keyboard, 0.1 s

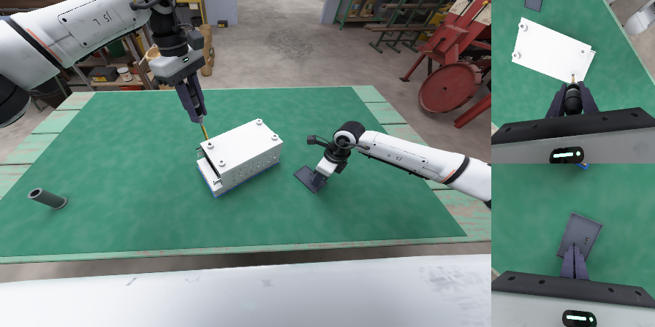R 279 575 322, -1 100 0, 65 1 76, 2. L -144 317 413, 9 99 -5, -46 0 -89, 30. Base. Camera 590, 0 81 58, 100 0 0

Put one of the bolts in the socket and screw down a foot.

R> x2 L> a3 f4 w1 k2 l3 x30
